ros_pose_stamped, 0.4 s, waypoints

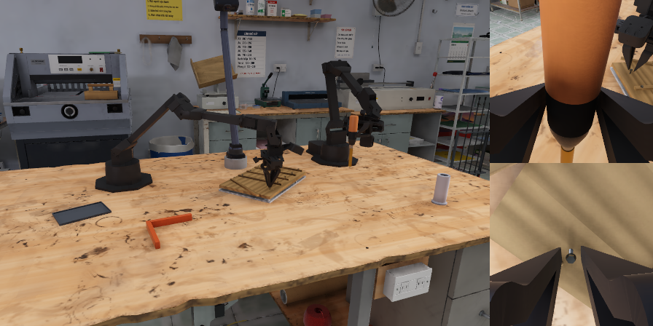R 362 5 806, 0 0 -100, -99 13 0, 13. L 368 324 956, 47 -82 -31, -87 -50 -1, 30. Camera 1417 -471 1230, -90 33 -29, 34 94 1
right_pose: {position: {x: 0.3625, y: 0.0054, z: 0.8063}, orientation: {x: -0.660, y: 0.751, z: 0.000, w: 0.001}}
right_gripper: {position: 0.0131}
left_pose: {position: {x: 0.3681, y: 0.3242, z: 0.9563}, orientation: {x: 0.699, y: -0.409, z: 0.509, w: 0.292}}
left_gripper: {position: 0.0300}

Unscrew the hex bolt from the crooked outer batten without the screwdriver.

right_pose: {position: {x: 0.3630, y: 0.0049, z: 0.8030}, orientation: {x: -0.660, y: 0.751, z: -0.002, w: 0.000}}
left_pose: {position: {x: 0.3682, y: 0.3242, z: 0.9562}, orientation: {x: 0.699, y: -0.409, z: 0.509, w: 0.292}}
left_gripper: {position: 0.0196}
